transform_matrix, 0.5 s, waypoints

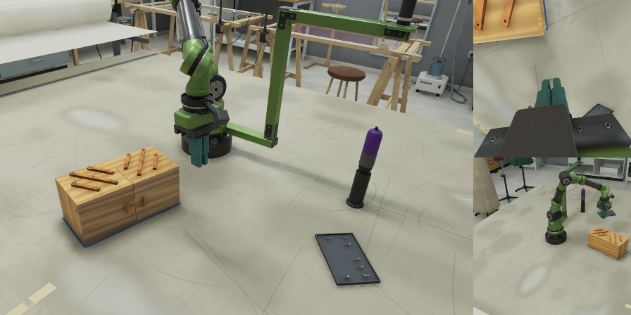R 313 196 928, 1 5 -100, -98 20 0, 6. Camera 879 607 1348, -75 -42 -51, -52 85 6
matrix: -0.201 -0.980 0.014 0.313 -0.978 0.201 0.051 0.196 -0.053 -0.003 -0.999 0.928; gripper: 0.006

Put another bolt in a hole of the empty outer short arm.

matrix: -0.335 -0.938 -0.089 0.343 -0.908 0.346 -0.236 0.103 0.252 0.001 -0.968 0.944; gripper: 0.000
